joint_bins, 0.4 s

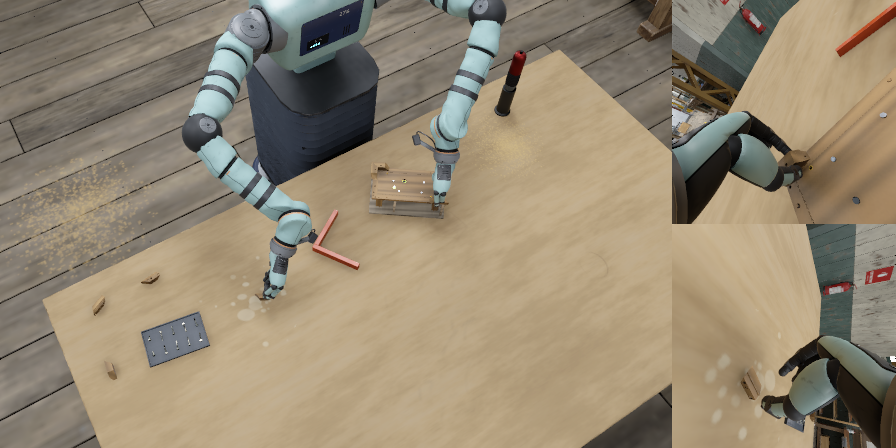R joints 80 69 -92 82 72 -87 94, 579 -472 55, -25 -44 -86, 87 -50 0, 19, tips 13 17 104, 12 61 105, 5 37 63. L joints 109 38 -115 86 -118 29 -130, 603 25 85, 2 1 -100, -82 57 -1, 7, tips 12 -26 104, 13 -53 105, 6 -38 53. Torso joints 196. Base. Camera 1254 -688 1492, -44 27 -86, 53 85 0

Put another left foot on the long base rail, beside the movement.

128 128 128 128 128 128 128 60 128 128 128 128 128 128 128 128 128 128 128 128 128 128 128 128 44 128 131 128 128 125 128 128 128 132 128 128 128 128
